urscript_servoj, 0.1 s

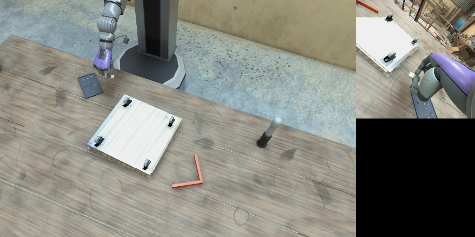R joints -10 80 76 0 -41 7, 701 139 132, 1 8 -100, 100 8 2, 0, tips 17 37 104, 19 58 104, 7 32 73, -8 29 66, -17 31 58. Torso joints 690. Base. Camera 1391 686 1107, -51 -14 -85, -35 93 5
servoj([-0.1798, 1.3889, 0.076, 0.0040, -0.7194, 0.1182])
rq_move(255)
set_thumb([0.017, 0.037, 0.104])
set_index([0.019, 0.058, 0.104])
set_middle([0.007, 0.032, 0.073])
set_ring([-0.008, 0.029, 0.066])
set_little([-0.017, 0.031, 0.058])
set_torso([0.690])
set_base([0.000, 0.000, 0.0000])

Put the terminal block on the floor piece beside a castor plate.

servoj([-0.2644, 1.3873, 0.097, -0.0692, -0.7084, 0.2661])
set_thumb([0.017, 0.038, 0.102])
set_index([0.019, 0.053, 0.101])
set_ring([-0.008, 0.030, 0.065])
set_little([-0.016, 0.031, 0.060])
